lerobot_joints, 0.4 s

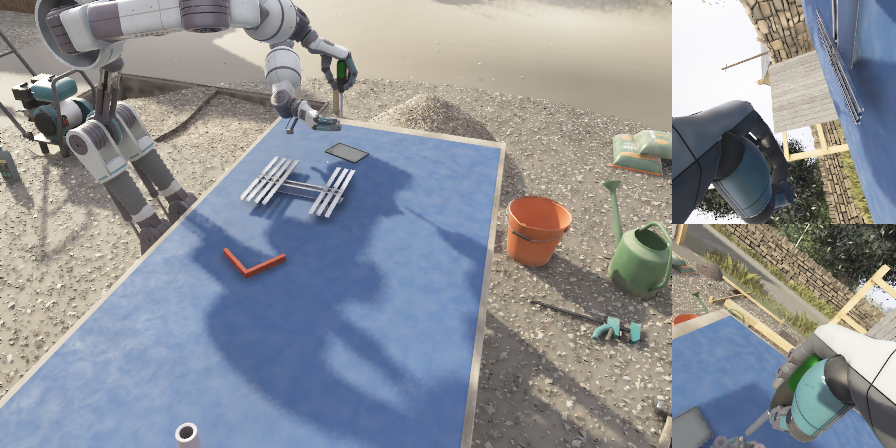R joints 127 10 -110 101 51 -71 97, 737 192 320, 20 0 -98, 97 12 20, 21, tips 21 36 153, 34 76 154, 8 77 154. L joints 86 56 -105 114 -54 -53 54, 743 191 164, 95 26 -17, -30 91 -28, 0, tips 24 -51 133, 28 -65 135, 9 -55 84. Torso joints 490. Base. Camera 1231 -1426 968, -24 77 -59, 95 31 2
{"right_j1.pos": 127.0, "right_j2.pos": 9.8, "right_j3.pos": -109.6, "right_j4.pos": 100.7, "right_j5.pos": 50.7, "right_j6.pos": -71.0, "right_j7.pos": 96.8, "right_grip.pos": 17, "right_thumb_x.pos": 21.5, "right_thumb_y.pos": 35.6, "right_thumb_z.pos": 153.0, "right_index_x.pos": 34.4, "right_index_y.pos": 75.9, "right_index_z.pos": 154.4, "right_middle_x.pos": 8.4, "right_middle_y.pos": 77.1, "right_middle_z.pos": 154.1, "left_j1.pos": 86.2, "left_j2.pos": 56.3, "left_j3.pos": -105.4, "left_j4.pos": 113.9, "left_j5.pos": -54.2, "left_j6.pos": -53.0, "left_j7.pos": 53.6, "left_grip.pos": 0, "left_thumb_x.pos": 23.9, "left_thumb_y.pos": -50.8, "left_thumb_z.pos": 133.3, "left_index_x.pos": 27.7, "left_index_y.pos": -65.2, "left_index_z.pos": 135.3, "left_middle_x.pos": 8.8, "left_middle_y.pos": -54.8, "left_middle_z.pos": 84.0, "t1.pos": 489.6, "forward.pos": 0.0, "left.pos": 0.0, "turn_left.pos": 0.0}

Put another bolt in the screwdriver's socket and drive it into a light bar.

{"right_j1.pos": 126.6, "right_j2.pos": 9.9, "right_j3.pos": -110.3, "right_j4.pos": 101.1, "right_j5.pos": 49.5, "right_j6.pos": -70.3, "right_j7.pos": 98.2, "right_grip.pos": 5, "right_thumb_x.pos": 25.4, "right_thumb_y.pos": 64.6, "right_thumb_z.pos": 142.9, "right_index_x.pos": 30.7, "right_index_y.pos": 60.5, "right_index_z.pos": 148.8, "right_middle_x.pos": 8.8, "right_middle_y.pos": 66.1, "right_middle_z.pos": 149.2, "left_j1.pos": 86.7, "left_j2.pos": 56.5, "left_j3.pos": -105.2, "left_j4.pos": 114.4, "left_j5.pos": -53.9, "left_j6.pos": -52.9, "left_j7.pos": 53.2, "left_grip.pos": 0, "left_thumb_x.pos": 24.5, "left_thumb_y.pos": -54.5, "left_thumb_z.pos": 131.1, "left_index_x.pos": 27.8, "left_index_y.pos": -63.5, "left_index_z.pos": 134.7, "left_middle_x.pos": 8.8, "left_middle_y.pos": -54.8, "left_middle_z.pos": 83.3, "t1.pos": 486.8, "forward.pos": 0.0, "left.pos": 0.0, "turn_left.pos": 0.0}
